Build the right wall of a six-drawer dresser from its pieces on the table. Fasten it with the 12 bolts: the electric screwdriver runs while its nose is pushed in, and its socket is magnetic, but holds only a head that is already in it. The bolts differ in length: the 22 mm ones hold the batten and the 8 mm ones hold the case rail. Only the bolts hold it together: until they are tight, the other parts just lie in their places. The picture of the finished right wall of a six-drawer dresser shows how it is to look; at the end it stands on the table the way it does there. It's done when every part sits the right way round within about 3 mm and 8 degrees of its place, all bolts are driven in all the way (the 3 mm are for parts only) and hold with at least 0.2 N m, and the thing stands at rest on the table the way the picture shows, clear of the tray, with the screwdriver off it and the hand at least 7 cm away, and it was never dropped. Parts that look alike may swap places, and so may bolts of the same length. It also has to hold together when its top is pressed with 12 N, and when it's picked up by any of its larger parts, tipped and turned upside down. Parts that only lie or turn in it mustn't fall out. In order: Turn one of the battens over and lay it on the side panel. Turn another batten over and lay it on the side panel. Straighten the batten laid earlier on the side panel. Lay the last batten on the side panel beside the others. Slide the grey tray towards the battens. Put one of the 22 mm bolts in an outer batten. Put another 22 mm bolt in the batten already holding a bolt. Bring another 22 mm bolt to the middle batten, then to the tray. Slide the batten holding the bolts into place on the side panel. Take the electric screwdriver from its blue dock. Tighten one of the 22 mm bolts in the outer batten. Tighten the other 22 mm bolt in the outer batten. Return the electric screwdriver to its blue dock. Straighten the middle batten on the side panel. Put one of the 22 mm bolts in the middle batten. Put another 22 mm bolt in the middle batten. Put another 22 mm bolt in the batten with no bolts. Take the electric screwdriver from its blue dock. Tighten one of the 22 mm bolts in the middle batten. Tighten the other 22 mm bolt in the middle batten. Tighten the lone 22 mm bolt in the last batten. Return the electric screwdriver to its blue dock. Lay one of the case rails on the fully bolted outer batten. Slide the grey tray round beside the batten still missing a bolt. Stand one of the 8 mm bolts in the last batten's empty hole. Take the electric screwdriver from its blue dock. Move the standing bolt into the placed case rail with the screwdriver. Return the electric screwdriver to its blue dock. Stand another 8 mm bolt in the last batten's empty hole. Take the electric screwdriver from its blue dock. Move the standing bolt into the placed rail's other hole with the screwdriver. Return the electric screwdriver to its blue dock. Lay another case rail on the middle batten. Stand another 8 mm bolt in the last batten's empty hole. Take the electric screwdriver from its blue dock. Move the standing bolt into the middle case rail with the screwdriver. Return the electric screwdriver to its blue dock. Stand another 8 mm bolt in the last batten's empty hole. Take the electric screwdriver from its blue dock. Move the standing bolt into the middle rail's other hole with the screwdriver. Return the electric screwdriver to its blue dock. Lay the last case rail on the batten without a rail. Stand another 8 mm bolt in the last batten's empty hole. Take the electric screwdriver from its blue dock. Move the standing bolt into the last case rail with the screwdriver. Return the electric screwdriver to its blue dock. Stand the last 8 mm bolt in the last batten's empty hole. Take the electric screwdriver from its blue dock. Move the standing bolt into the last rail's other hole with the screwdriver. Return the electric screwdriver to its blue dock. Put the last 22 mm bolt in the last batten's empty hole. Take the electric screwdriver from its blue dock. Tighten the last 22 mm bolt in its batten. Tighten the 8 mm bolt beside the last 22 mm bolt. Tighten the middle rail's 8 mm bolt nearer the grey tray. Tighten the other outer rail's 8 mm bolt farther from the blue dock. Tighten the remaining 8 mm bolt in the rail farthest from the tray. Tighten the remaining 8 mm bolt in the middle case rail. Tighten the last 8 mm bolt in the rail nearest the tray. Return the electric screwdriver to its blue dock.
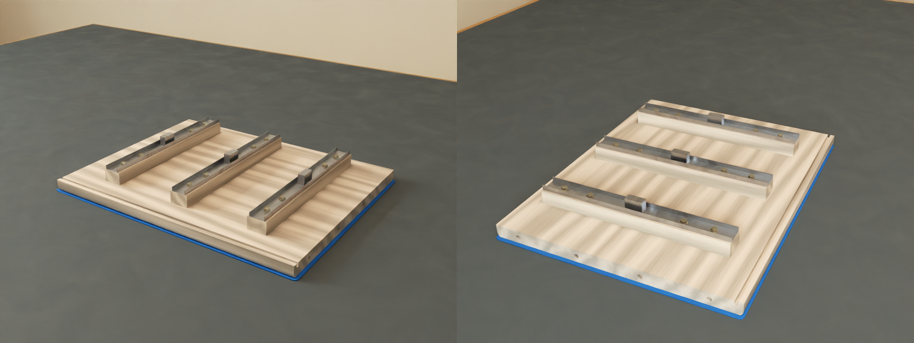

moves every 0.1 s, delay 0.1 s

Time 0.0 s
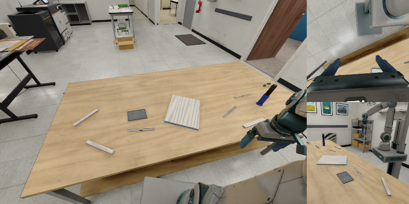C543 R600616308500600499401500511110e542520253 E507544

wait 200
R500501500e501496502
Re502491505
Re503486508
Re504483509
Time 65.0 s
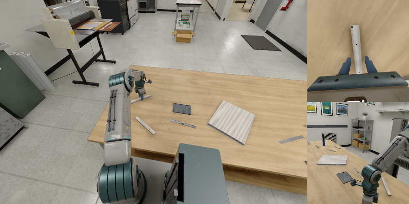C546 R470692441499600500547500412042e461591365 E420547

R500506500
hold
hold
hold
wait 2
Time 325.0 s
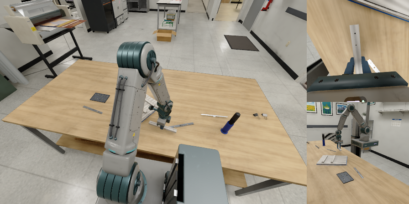C546 R511682365499600499539501592020e484545337 E420547

R454496527500507500500
R453496528500507500500
R452497528500508500500
R452497529500508500500
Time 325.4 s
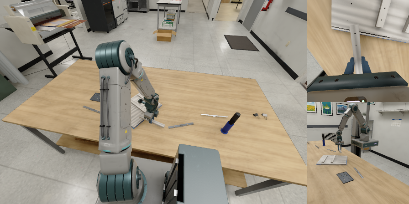C546 R490681378499600499549501587020e463547340 E420547

R453496528501507500500
R453496527501507500500
R452497526500508500500
R453498525500508500500
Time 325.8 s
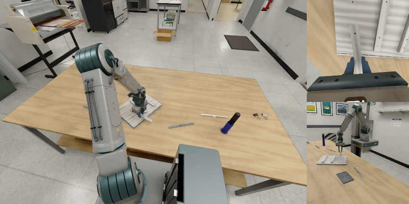C546 R471679389499600500559501581020e448551340 E420547

R455498524500507500500
R461502522500506500500
R467508519500505500500
R478514513501504500500e490515507
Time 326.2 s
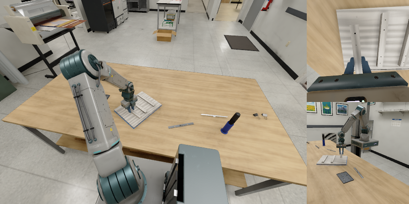C546 R454680398500600499566501575020e436558341 E420547

R487516507
R495513502
R498510500
R500505500
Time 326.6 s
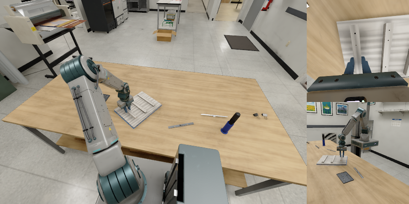C546 R449685400500600500568500573020e435561343 E420547

hold
hold
hold
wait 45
R501501501499500500500
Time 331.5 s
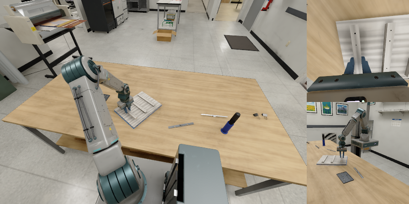C546 R449686401500600500568500573020e435561344 E420547

R501503501
R502504501
R501503501
R501503501
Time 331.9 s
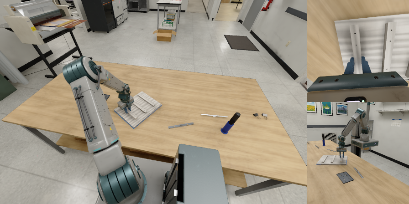C546 R449687401500600499568501573020e435563345 E420547

R500503501
R500504501
R500503500500500501500
R500504500
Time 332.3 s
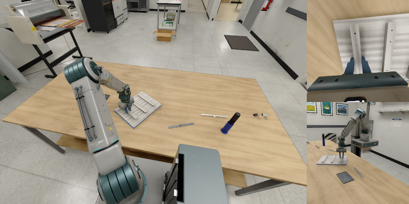C546 R449689401499600499568501573020e436564346 E420547

R500503499
R500503499
R500503499
R500503500
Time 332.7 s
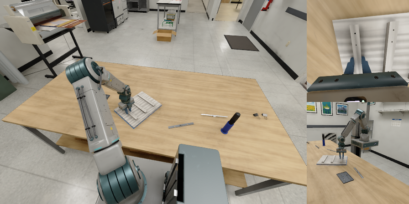C546 R449690401499600499568501573020e436564346 E420547

R500502501
R500502501
R501502500
R500503500
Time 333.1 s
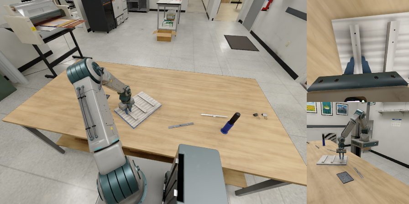C546 R449691401499600499568502573020e436565347 E420547

R500500500
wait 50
R501501500
hold
R500502500
hold
hold
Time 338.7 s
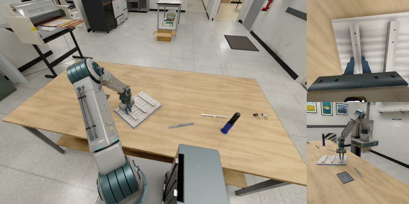C546 R449691401499600499568501573020e436565347 E420547

R501501500
R501501501
hold
R500502500500500499500
hold
R501501500
hold
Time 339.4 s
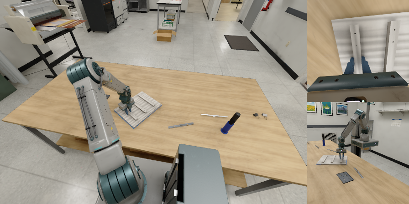C546 R449691401499600499568501573020e436565347 E420547

hold
hold
R501502500
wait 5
Re486508498
hold
hold
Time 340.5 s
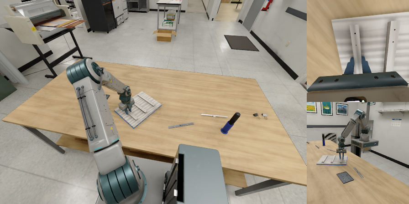C546 R449691401498600499568502573020e433566346 E420547

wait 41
R500501501
hold
hold
R501502500
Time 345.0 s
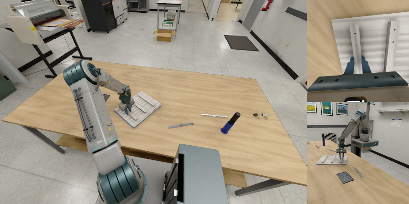C546 R449691401499600499568501573020e433566346 E420547

hold
R501501501
hold
R500502500
hold
R501501500
hold
R501502500
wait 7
Re491506499
hold
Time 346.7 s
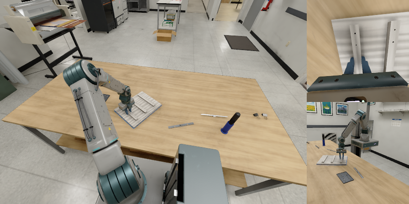C546 R449691401499600499568501573020e432567346 E420547

hold
hold
hold
hold
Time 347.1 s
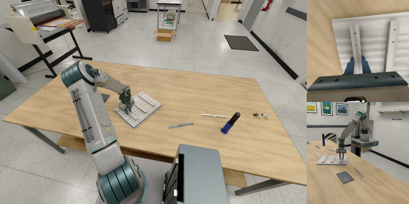C546 R449691401499600499568501573020e431567346 E420547

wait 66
R501502501499500500519
hold
hold
R499500499
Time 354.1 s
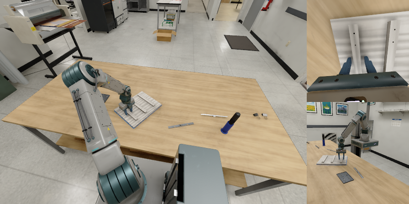C546 R450692401499600499568502573039e431568346 E420547

R499499499
hold
hold
hold
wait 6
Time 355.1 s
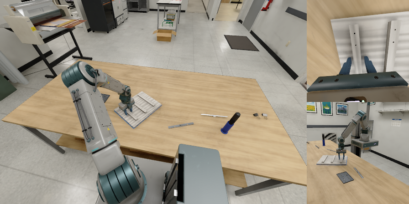C546 R449692401499600499568502573039e431568346 E420547

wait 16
R500497500
R500493500
R500486500
R501481501500499500500
R505480505500494500500
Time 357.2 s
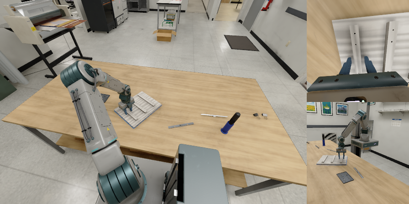C546 R450688401499600499568502573039e431565344 E420547

R509481511500487500500
R516485518500479500500
R521489523500472500500
R525492527500467500500
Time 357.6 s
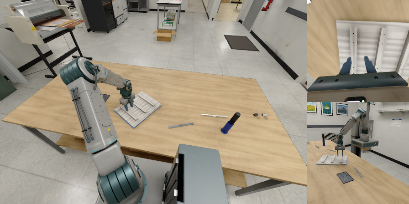C546 R453681406499600499555502583039e434563344 E420547

R527493530500465500530
R527493530500464500500
R526493530500464500500
R524494528501466500500
